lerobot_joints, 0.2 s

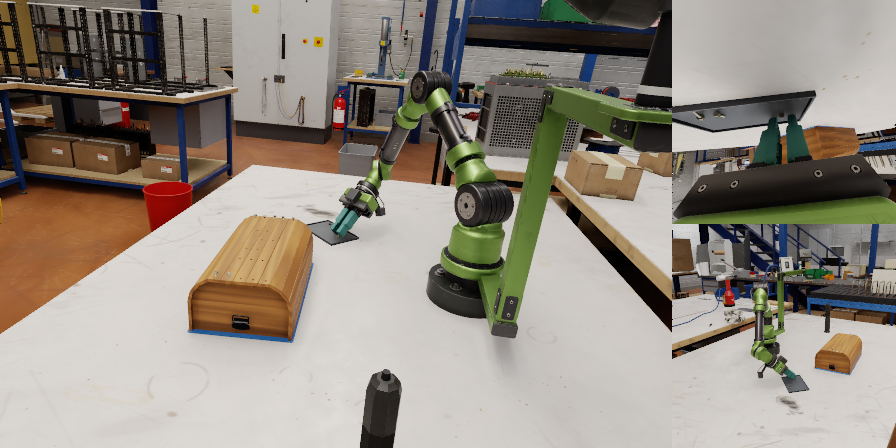R joints 57 44 -1 103 28 78 -169, 323 -227 25, 43 61 -67, -82 58 0, 13. Camera 163 890 493, 14 -92 -37, -98 -18 7
{"j1.pos": 56.7, "j2.pos": 44.3, "j3.pos": -0.9, "j4.pos": 103.1, "j5.pos": 27.5, "j6.pos": 77.6, "j7.pos": -169.0, "grip.pos": 14}

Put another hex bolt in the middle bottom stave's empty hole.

{"j1.pos": 56.7, "j2.pos": 44.9, "j3.pos": -0.8, "j4.pos": 103.1, "j5.pos": 27.9, "j6.pos": 77.0, "j7.pos": -169.2, "grip.pos": 14}
